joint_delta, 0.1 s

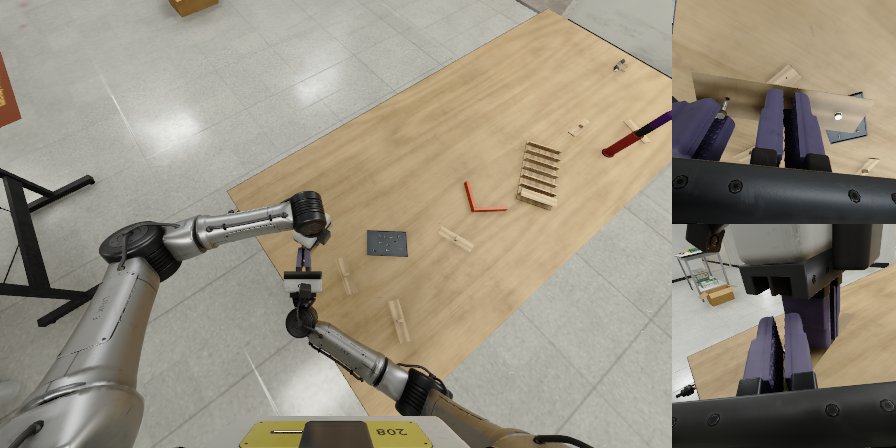R joints -2 -2 -59 91 -103 -59 93, 382 86 981, 99 0 17, 0 -100 1, 6. L joints 56 26 -83 106 59 -89 -47, 428 60 964, 0 0 -100, 82 -57 0, 7. Torso joints 488. Base. Head 0 69. Camera 216 0 1611, 37 0 -93, 0 -100 0

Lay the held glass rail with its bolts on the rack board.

R502501499496497497506501 L500500500500500500500493 B500500500
